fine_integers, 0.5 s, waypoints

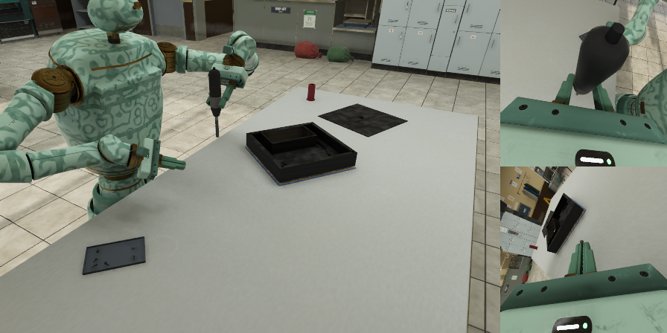R 451 -115 884, 61 69 -39, 41 -69 -60, 2. L 500 18 1052, 0 -75 -66, -100 0 0, 35. Base. Camera 1088 -805 1407, -43 75 -50, 87 50 0
45076,-11496,88412,-21128,-1561,-10050,157,49952,1753,105170,17209,-17238,7781,3487,0,0,0

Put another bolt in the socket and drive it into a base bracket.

45589,-5652,89957,-18793,-8475,-14213,0,49935,1776,105198,17196,-17225,7793,2578,-12,39,1
